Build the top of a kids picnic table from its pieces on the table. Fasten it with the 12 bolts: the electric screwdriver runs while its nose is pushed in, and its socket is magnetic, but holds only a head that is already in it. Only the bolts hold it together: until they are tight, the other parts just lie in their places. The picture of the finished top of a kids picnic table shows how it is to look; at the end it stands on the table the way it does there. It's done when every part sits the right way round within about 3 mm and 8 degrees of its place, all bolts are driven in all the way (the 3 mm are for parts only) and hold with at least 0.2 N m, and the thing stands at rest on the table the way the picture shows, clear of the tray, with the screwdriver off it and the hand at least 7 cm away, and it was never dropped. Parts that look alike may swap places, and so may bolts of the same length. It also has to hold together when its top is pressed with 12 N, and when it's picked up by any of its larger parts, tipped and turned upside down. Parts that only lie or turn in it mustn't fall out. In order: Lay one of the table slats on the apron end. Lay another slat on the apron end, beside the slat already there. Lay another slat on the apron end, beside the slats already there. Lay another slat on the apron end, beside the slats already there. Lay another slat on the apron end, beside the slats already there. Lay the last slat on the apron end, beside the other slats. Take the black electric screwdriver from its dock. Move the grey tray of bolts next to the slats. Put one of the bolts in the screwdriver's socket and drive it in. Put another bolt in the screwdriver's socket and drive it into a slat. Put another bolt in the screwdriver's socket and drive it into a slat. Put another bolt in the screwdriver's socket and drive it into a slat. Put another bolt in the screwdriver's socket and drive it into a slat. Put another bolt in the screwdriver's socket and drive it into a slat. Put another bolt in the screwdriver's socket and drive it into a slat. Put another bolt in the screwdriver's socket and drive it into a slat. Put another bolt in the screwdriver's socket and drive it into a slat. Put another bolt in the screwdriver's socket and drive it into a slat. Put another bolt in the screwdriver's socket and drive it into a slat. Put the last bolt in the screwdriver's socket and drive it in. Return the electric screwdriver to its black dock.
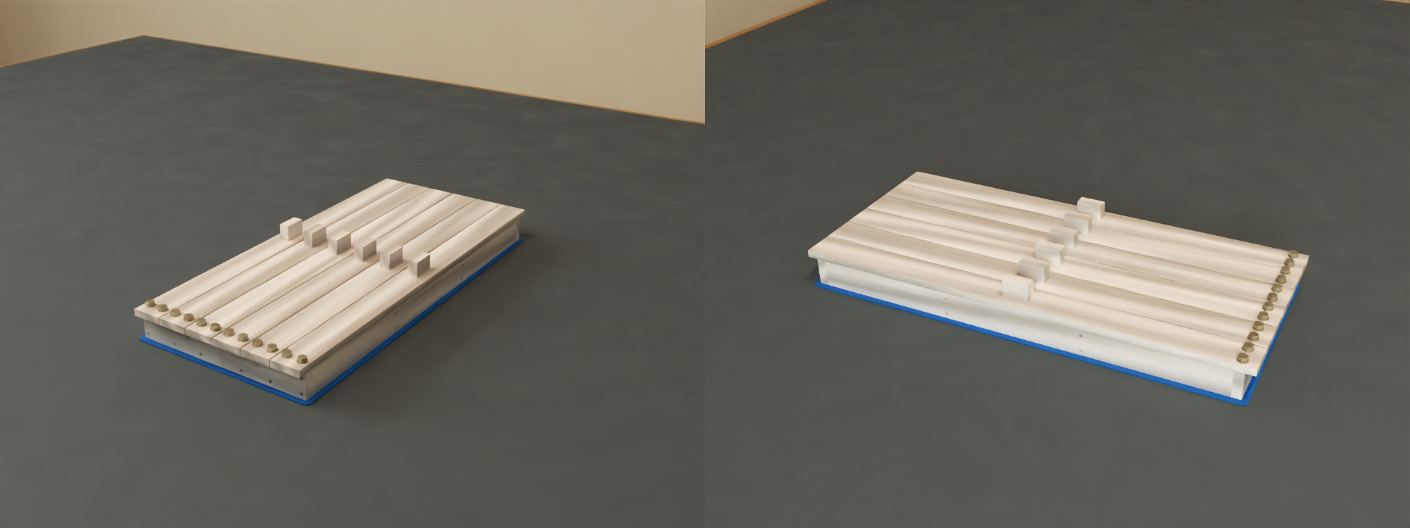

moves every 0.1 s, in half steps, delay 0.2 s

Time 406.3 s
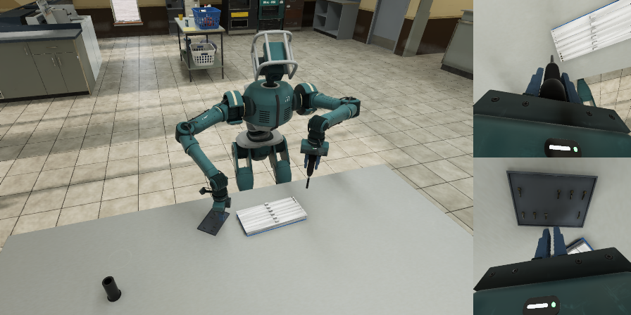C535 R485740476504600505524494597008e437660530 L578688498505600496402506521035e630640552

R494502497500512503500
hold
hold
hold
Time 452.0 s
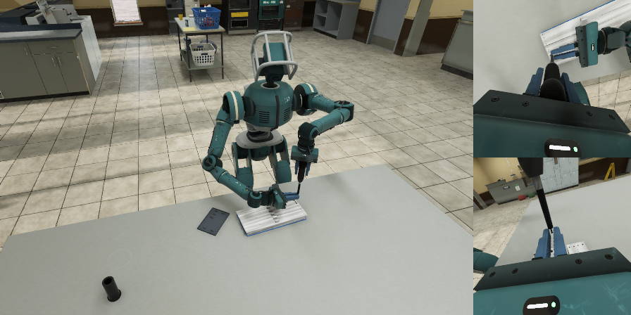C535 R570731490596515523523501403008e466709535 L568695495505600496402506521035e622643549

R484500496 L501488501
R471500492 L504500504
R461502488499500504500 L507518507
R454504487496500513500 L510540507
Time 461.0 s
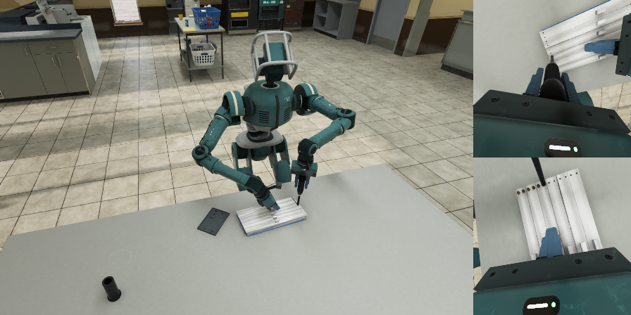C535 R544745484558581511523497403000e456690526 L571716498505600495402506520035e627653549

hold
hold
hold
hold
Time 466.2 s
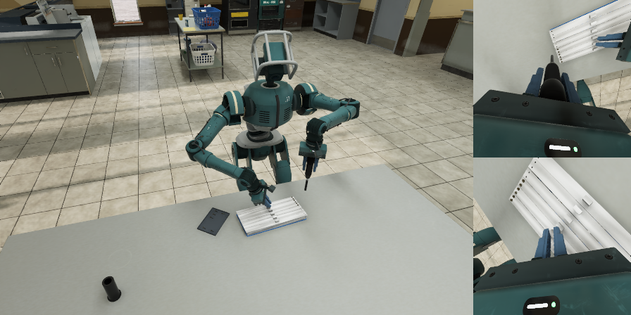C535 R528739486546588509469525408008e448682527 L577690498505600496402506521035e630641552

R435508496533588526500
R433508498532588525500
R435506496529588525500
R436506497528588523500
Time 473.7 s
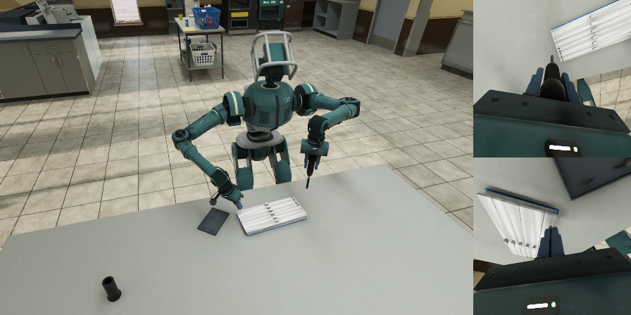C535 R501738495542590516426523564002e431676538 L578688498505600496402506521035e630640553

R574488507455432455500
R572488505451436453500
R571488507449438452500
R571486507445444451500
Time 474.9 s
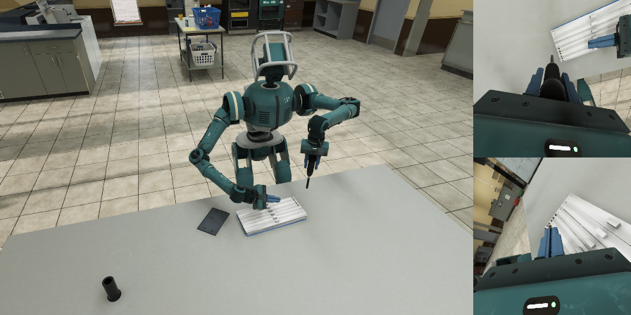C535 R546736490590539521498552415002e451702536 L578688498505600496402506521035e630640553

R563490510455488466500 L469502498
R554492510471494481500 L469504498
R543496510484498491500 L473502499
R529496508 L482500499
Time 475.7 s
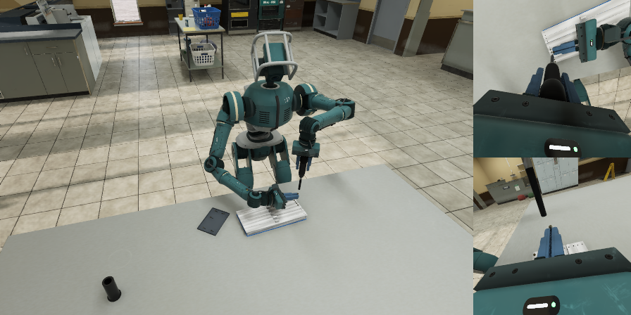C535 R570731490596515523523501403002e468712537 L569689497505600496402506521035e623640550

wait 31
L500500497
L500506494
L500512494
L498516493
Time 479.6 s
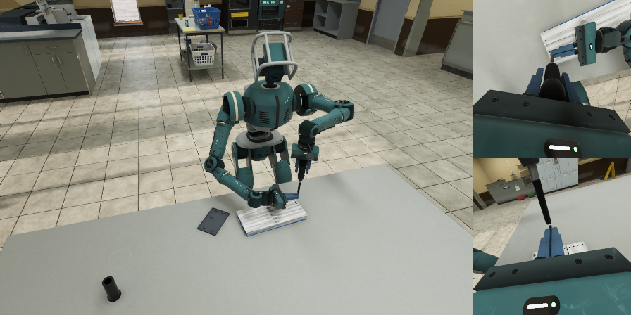C535 R570731490596515523523502403002e468712537 L568693495505600496402506521035e622642549

L499514501
L499516501e503500500
L500514503
L500512503
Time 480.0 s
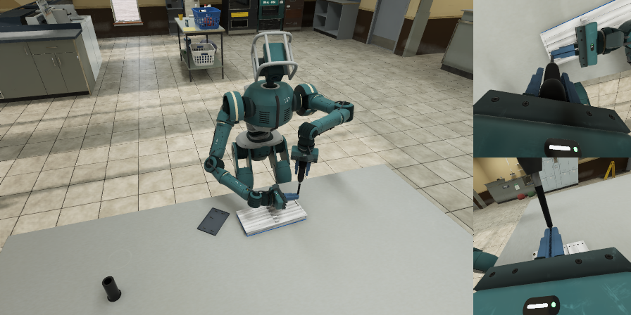C535 R570732490596516523523502403002e468712537 L568695495505600496402506521035e622643549

hold
L500502500
L500496500
L500494500
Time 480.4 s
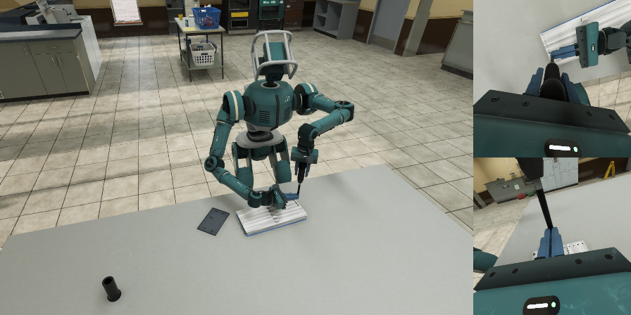C535 R570732490596516523523502403001e468712537 L568696495505600496402506521035e622643549

L500496500
hold
hold
hold
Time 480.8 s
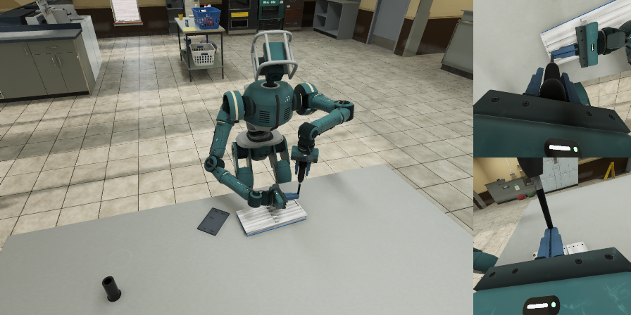C535 R570731490596516522523501403001e468712537 L569695495505600496402506521035e622642549

hold
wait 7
R500500500500500500514
R500500500500500500508
hold
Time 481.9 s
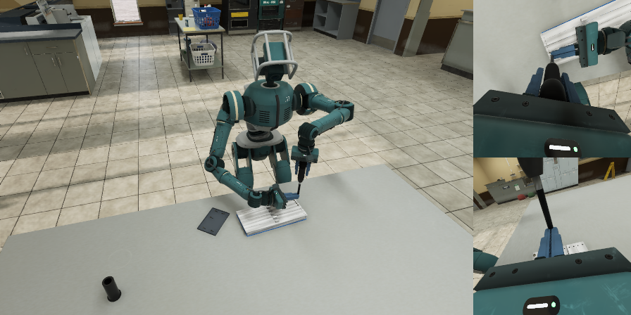C535 R570731490596515523523502403001e468712537 L569695495505600496402506521035e622642549

hold
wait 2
L499496499
L499492499
R499500501 L500488500
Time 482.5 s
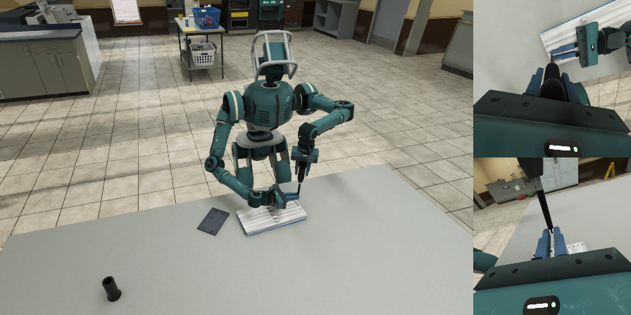C535 R570731490596515523523502403008e468712537 L569695495505600496402506521035e622642549

R493500499 L501484501
R486500498 L503484500
R473502494 L504496498
R463502490499500501500 L507514498
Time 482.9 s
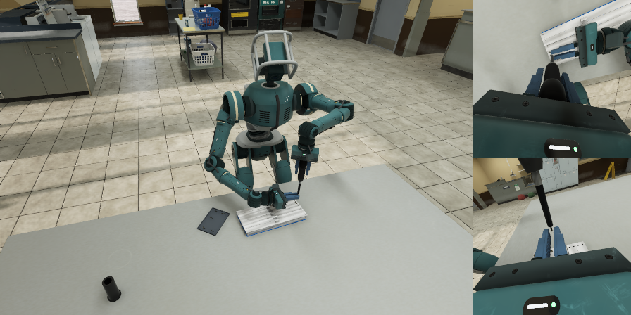C535 R570731490596515523523502403008e468712537 L569693495505600496402506521035e622642549

R457504484497500509500 L513536498
R456506483495500520492 L514550500
R461512480490500537500 L511552500
R468518478486500550500 L507544498
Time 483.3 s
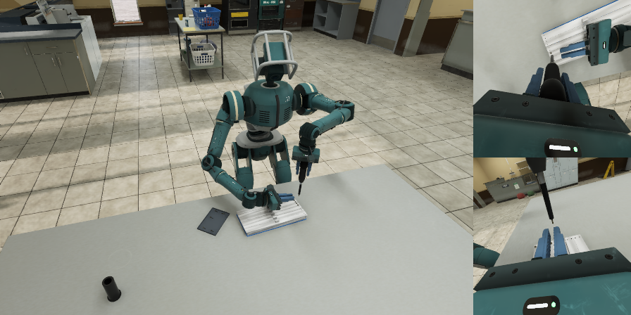C535 R562731488596518522522501403008e464710537 L570696495505600496402506521035e623643549

R471520478483498558500 L504530498
R473522480483498561500 L503518500
R474524478483500558500
R477526481484500551500 L500500500
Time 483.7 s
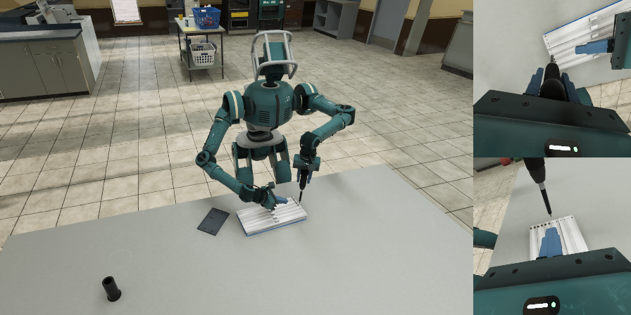C535 R554734483584550520523500403000e458700531 L572706495505600496402506521035e625648549

R481530485488500536500
R488530492493500521500
R496526496497500511500
R499518499499500504500
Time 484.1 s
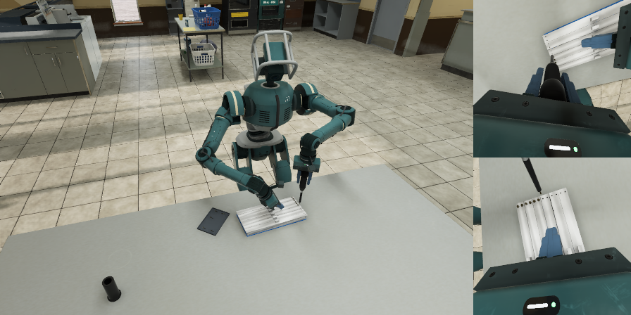C535 R548738478561578512523497403000e460691525 L572707495505600496402506521035e625649549

R500510500
hold
hold
hold
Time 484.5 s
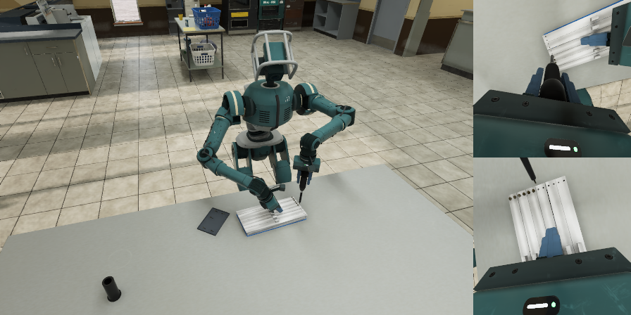C535 R547742478557582511523497403000e462692524 L572707495505600496402506521035e625649549

hold
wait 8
L500502500
L500508500
L500514500
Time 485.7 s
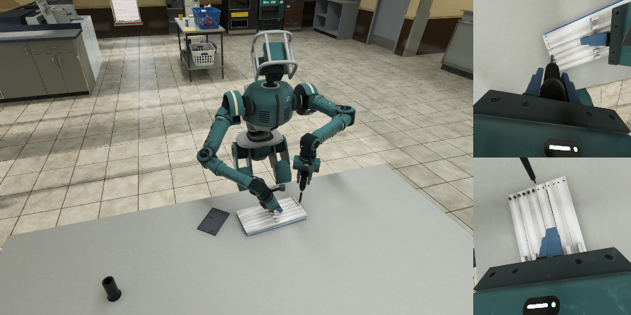C535 R547742478557581511523497403000e462692524 L572707495505600496402506521035e625649549

L499518501
L499518501
L500514500
L500510500
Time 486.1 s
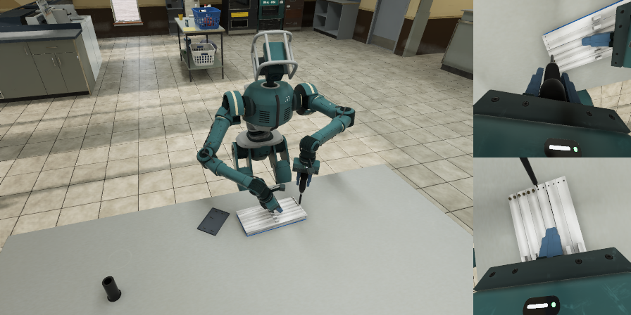C535 R547742478557581511523497403000e462692524 L572710495505600496402506521035e625650549

L500506500
hold
L500500500
hold
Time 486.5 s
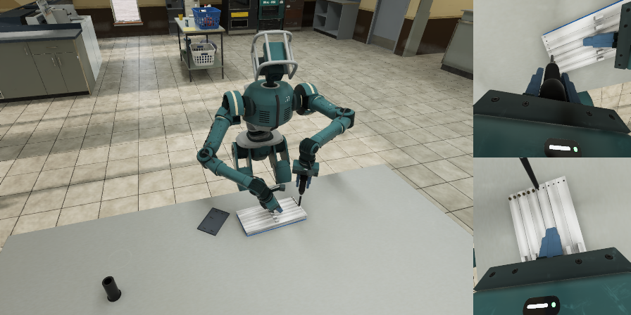C535 R547742478557581511523497403000e462692524 L572713495505600496402506521035e625651548

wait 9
L501500501
L501502501
L500504500
L500504500
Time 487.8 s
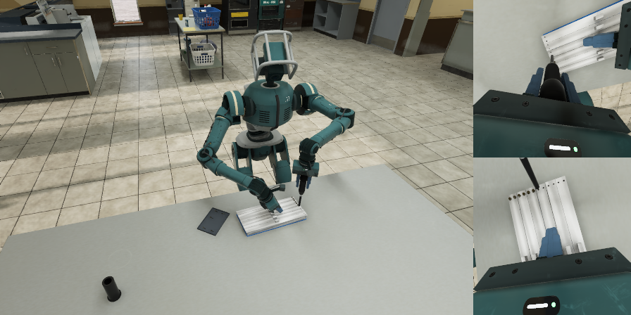C535 R547742478557581511523497403000e462692524 L572713495505600496402506521035e625652548

hold
L500502500
hold
hold
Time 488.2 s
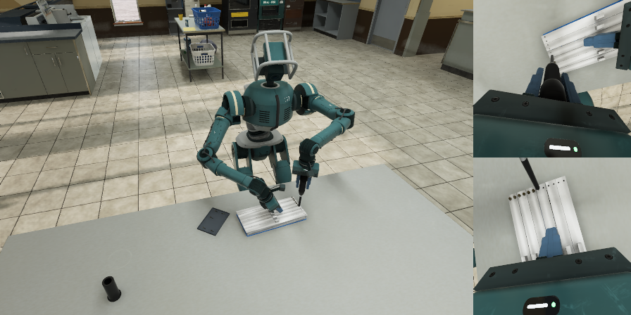C535 R547742478557581511523497403000e462692524 L572714495505600496402506521035e625652548

hold
hold
hold
hold
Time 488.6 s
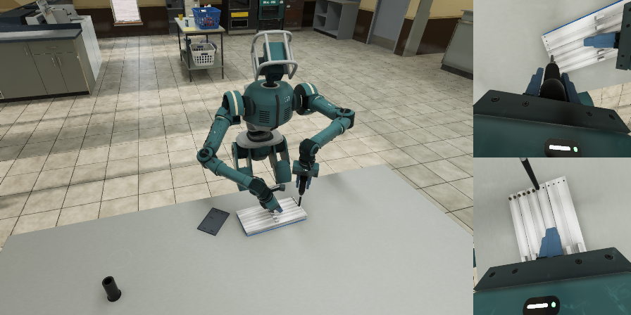C535 R547742478557581511523497403000e462692524 L572714495505600496402506521035e625652548

hold
hold
hold
L500502500
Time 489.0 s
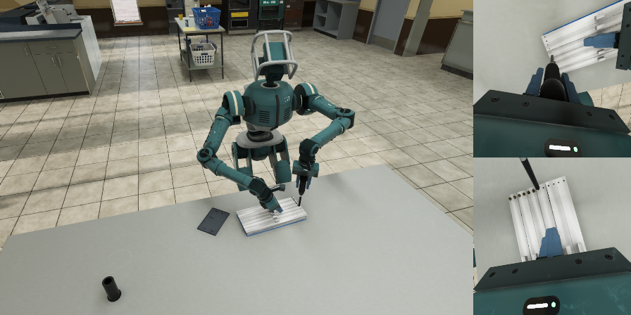C535 R547742478557581511523497403000e462692524 L572714495505600496402506521035e625652548

L500506500
L500510500
L501514501
L501514501
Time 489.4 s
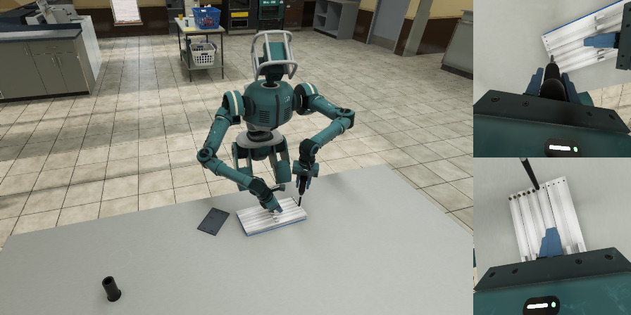C535 R547742478557581511523497403000e462692524 L572714495505600496402506521035e625652548

L501514501
hold
hold
R500502500
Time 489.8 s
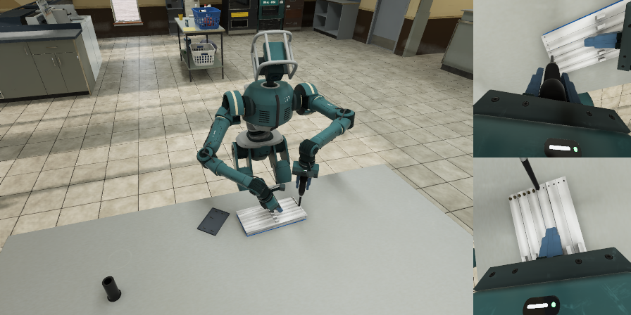C535 R547742478557581511523497403000e462692524 L572715495505600495402506521035e625653548

L500514500
R499506501
R499512501
R497516503
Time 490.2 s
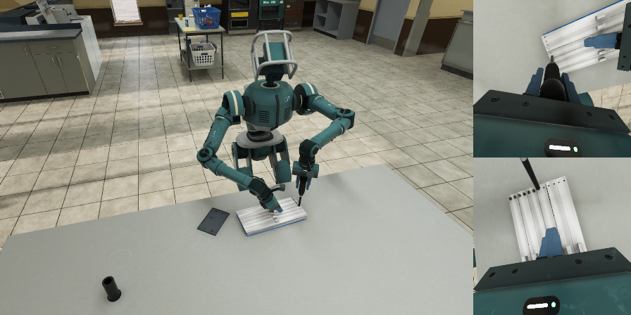C535 R547742478557581511523497403000e462692524 L572715495505600495402506521035e625653548

R497514503 L501514501
R496510502
R497510500
hold
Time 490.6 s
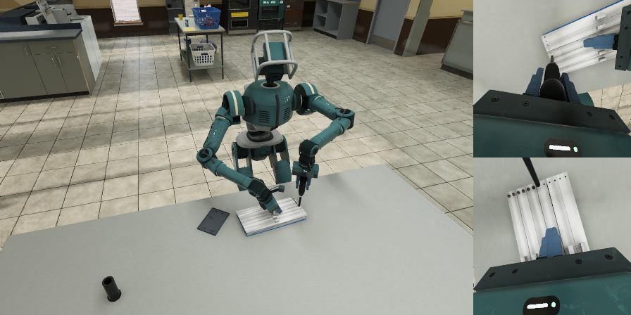C535 R546745479557581511523497403000e461693525 L572715495505600495402506521035e625653548

hold
R499510501
hold
hold
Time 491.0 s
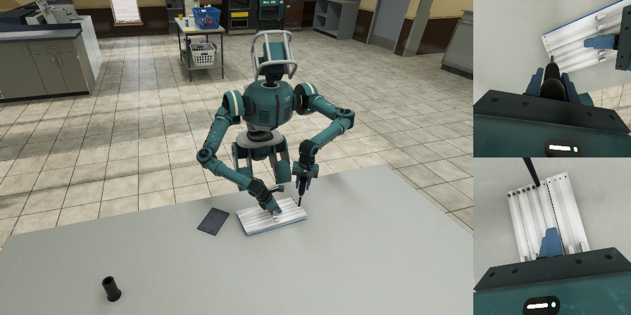C535 R546745479557581511523497403000e461693525 L572715495505600495402506521035e625653548

L501514501
hold
hold
hold
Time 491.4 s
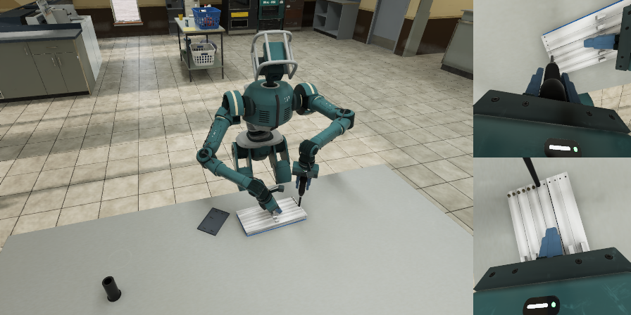C535 R546745479558581511523497403000e461693525 L572715495505600495402506521035e625653548

hold
hold
hold
hold
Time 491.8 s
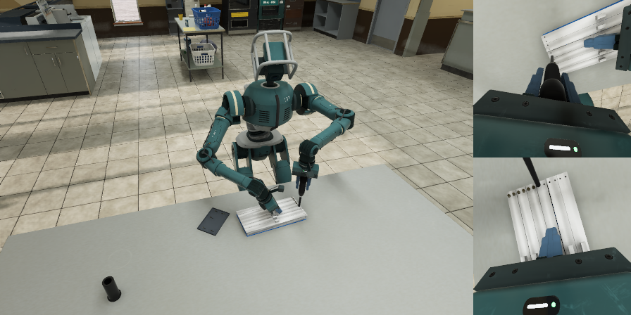C535 R546745479558581511523497403000e461693525 L572715495505600495402506520035e625653548

hold
hold
hold
hold
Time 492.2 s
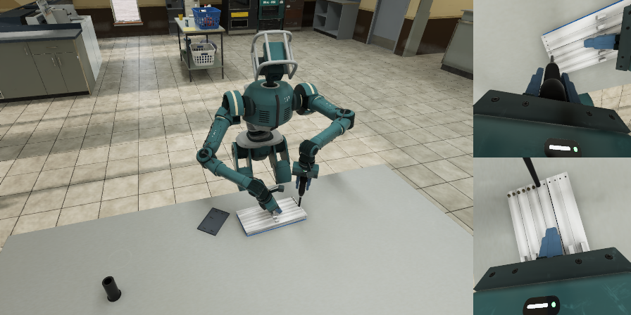C535 R546745479558581511523497403000e461693525 L572715495505600495402506520035e626653548

hold
hold
hold
hold
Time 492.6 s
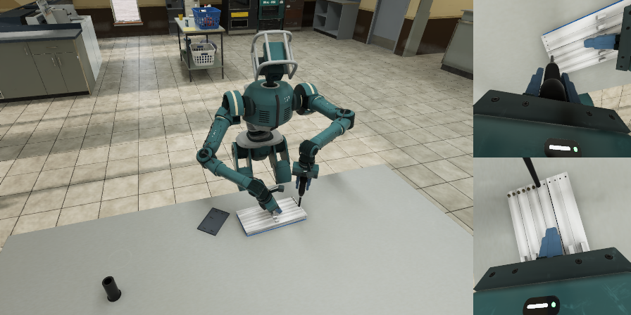C535 R546745479558581511523497403000e461693525 L572716495505600495402506520035e626653548

hold
hold
hold
hold
